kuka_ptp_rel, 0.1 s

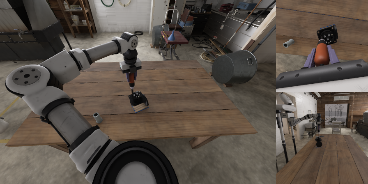R joints -56 108 85 104 71 90 111, 720 12 1068, 0 0 -100, 35 -94 0, 34. Torso joints 682. Base. Camera 248 -4 1472, 67 -3 -74, -5 -100 0

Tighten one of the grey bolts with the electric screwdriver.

PTP_REL {A1 0.08, A2 0.34, A3 -0.45, A4 -0.33, A5 -0.42, A6 0.42, A7 0.08}
GRIP(0.2)
